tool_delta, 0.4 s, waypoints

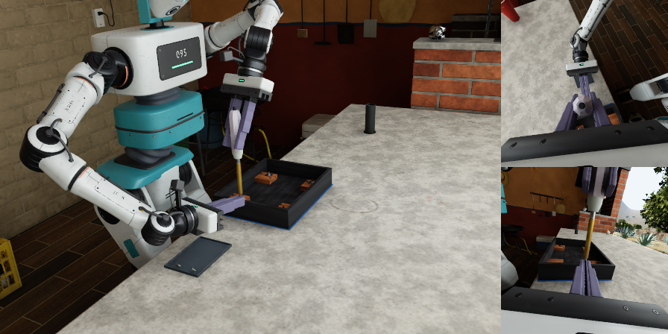R -62 555 1138, 66 14 74, 75 0 -67, 2. L -64 396 1137, -29 90 -33, -75 0 67, 28. Base. Camera 637, -2 38 93, 100 5 0

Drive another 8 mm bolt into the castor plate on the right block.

R500500500500500500498 L499500502500500500472 B500500500
